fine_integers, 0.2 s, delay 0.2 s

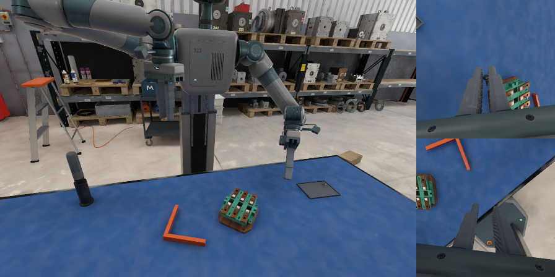R 456 -229 338, 0 0 -100, -77 -64 0, 24. L 585 209 114, 56 -32 -76, 60 -48 64, 11. Base. Camera 1069 -253 551, -86 24 -44, 25 97 4
45565,-22853,33796,-28437,13272,70,2430,58480,20874,11378,22445,11289,5133,1065,0,0,0

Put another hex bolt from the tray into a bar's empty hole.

45554,-22862,33799,-28432,13270,67,2430,58557,13455,12404,23177,4301,9271,0,-4,6,-2
